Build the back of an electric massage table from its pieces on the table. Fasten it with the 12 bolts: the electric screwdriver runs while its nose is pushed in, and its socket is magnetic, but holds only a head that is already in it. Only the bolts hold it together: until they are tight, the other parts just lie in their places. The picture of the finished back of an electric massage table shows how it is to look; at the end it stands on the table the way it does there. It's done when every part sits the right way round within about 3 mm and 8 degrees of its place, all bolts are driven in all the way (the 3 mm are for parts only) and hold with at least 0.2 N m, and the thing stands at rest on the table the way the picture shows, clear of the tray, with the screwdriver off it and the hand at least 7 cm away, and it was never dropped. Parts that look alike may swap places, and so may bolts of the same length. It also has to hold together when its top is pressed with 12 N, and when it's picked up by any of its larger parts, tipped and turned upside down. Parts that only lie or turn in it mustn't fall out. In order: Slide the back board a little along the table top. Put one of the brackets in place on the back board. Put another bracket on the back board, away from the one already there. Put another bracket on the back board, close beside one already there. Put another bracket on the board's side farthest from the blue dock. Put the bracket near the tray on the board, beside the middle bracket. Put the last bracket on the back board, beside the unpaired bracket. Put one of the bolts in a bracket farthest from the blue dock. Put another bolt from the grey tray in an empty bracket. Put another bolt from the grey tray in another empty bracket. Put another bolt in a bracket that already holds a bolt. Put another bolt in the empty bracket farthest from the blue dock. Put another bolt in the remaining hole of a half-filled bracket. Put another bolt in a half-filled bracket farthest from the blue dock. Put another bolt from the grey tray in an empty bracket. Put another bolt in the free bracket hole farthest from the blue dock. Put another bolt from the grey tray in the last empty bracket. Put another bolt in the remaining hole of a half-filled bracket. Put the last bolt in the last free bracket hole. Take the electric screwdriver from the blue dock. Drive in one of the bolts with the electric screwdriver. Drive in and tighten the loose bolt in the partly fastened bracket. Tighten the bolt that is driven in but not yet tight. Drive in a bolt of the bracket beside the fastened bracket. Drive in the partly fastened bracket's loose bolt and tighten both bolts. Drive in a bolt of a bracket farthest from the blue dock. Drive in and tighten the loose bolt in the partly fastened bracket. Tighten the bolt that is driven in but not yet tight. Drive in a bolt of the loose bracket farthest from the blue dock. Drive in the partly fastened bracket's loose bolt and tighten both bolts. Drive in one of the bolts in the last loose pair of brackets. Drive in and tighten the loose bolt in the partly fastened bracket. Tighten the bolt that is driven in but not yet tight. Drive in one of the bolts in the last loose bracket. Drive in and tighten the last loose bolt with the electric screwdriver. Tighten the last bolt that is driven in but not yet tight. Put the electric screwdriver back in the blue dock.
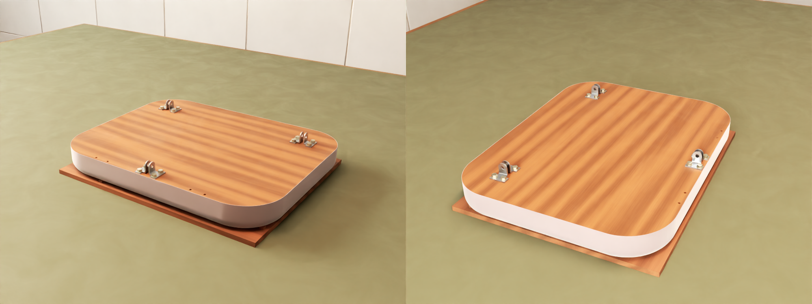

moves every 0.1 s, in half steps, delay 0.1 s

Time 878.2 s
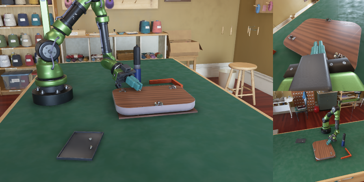C518 R503578504564536432427500431005e453481536

R496472499507510507500
R493464496515520513500
R488468495525532520500
R481474494534542522500
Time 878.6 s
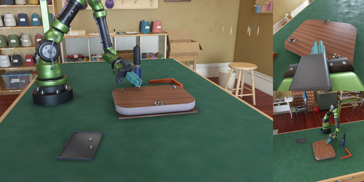C518 R502572504554545429421500439005e445473528

R475482491542548522500
R471488490548550522500
R468492490551550519500
R464494492550550513500
